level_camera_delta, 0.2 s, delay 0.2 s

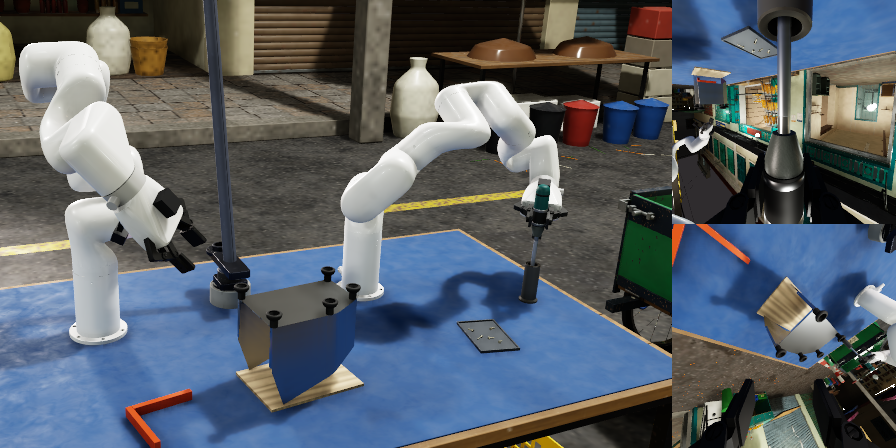R -237 547 1351, 60 76 24, 16 -41 90, 58. L 541 660 1939, -27 18 -95, 96 0 -27, 34. Camera 882, 2 34 94, 100 -5 0

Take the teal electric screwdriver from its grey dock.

R523477515472474499500 L451450460500509499466
